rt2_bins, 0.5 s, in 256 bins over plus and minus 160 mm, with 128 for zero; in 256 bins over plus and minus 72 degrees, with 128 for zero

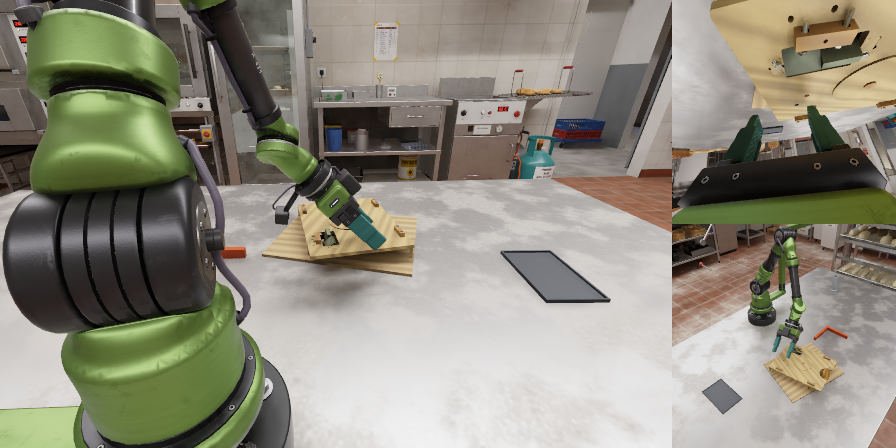R 324 -196 64, 12 -67 -73, 99 17 1, 64. Camera -174 -122 314, 90 -2 -43, -3 -100 -1

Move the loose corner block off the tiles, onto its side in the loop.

0 139 167 141 166 130 126 135
